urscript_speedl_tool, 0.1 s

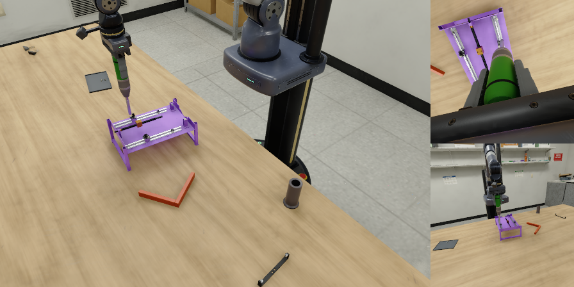R -288 568 959, 2 100 1, -54 0 84, 37. Base. Camera 842, 1 67 74, 100 -1 0

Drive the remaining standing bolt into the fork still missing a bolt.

speedl(in_tool([-0.005, 0.000, 0.026, 0.00, 0.00, 0.00]), a=5)
rq_move(255)
set_base([0.000, 0.000, 0.00])
